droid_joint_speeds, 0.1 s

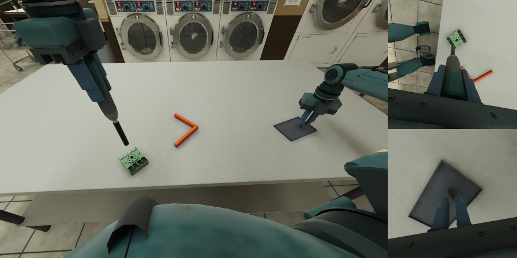R joints 80 84 -89 75 92 -81 -152, 392 -599 34, 0 0 -100, -60 -80 0, 13. L joints 118 27 -87 95 -63 101 145, 410 76 298, 0 -2 -100, 96 -29 0, 29. Torso joints 285. Base. Head -17 46. Camera 106 -24 454, 66 -21 -72, -30 -95 0

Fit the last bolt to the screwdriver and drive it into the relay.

[-0.08, -0.02, -0.03, -0.03, 0.02, 0.11, -0.01, 0.79, 0.00, 0.00, 0.00, 0.00, 0.00, 0.00, 0.00, 1.00, 0.000, 0.000, 0.000, 0.00, 0.00, 0.00]
